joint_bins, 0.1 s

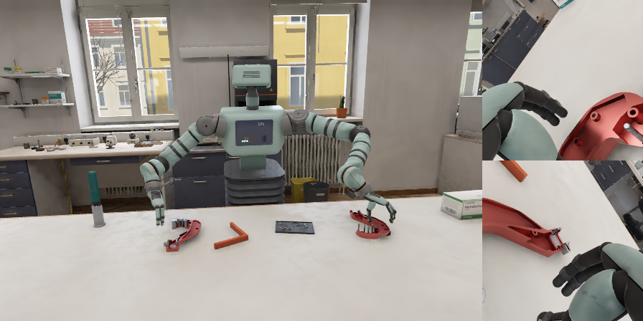R joints 13 52 3 101 78 -78 13, 491 -408 62, 1 -4 -100, 95 31 0, 29, tips 12 19 104, 18 60 105, 3 61 105. L joints 63 66 -75 89 69 -100 148, 547 429 41, 5 11 -99, -38 -92 -12, 61, tips 12 -3 104, 18 -76 106, 3 -76 105. Torso joints 224. Base. Camera 1516 -147 515, -97 5 -22, 6 100 -3

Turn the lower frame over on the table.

128 128 128 128 128 128 128 93 128 128 128 128 128 128 128 128 128 127 126 128 126 126 130 128 193 128 128 128 128 128 128 128 128 128 128 128 128 128
